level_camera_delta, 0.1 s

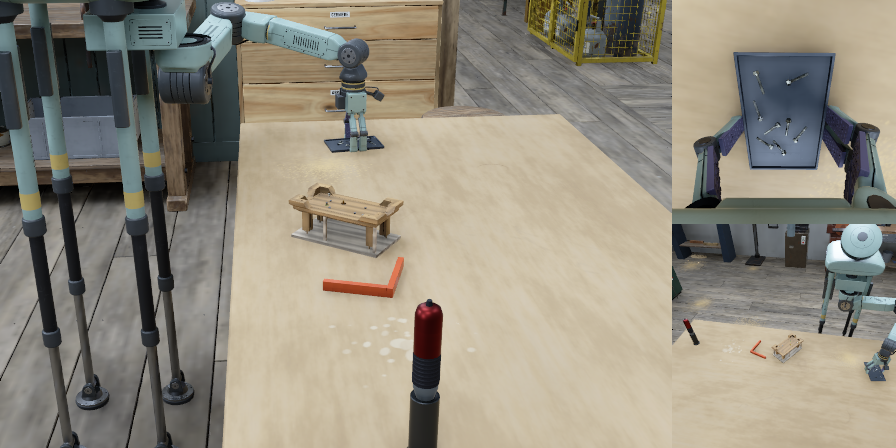R 45 750 2233, 0 100 0, 24 0 -97, 96. Base. Camera 760, 0 41 91, 100 0 0

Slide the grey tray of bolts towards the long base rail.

R495500464500500500490 B500500500
